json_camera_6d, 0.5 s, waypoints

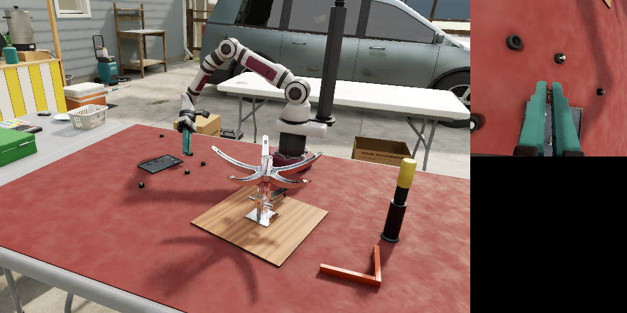R -188 -20 1296, 3 90 -44, -41 -39 -82, 6. Camera 557, 3 -92 -40
{"arm": {"position": [-0.188, -0.020, 1.296], "rotation": [0.912, -0.201, -0.359, -0.410, -0.391, -0.824], "gripper": 0.006}}

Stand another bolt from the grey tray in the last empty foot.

{"arm": {"position": [-0.172, -0.029, 1.297], "rotation": [0.432, -0.486, -0.759, -0.875, -0.429, -0.224], "gripper": 0.000}}
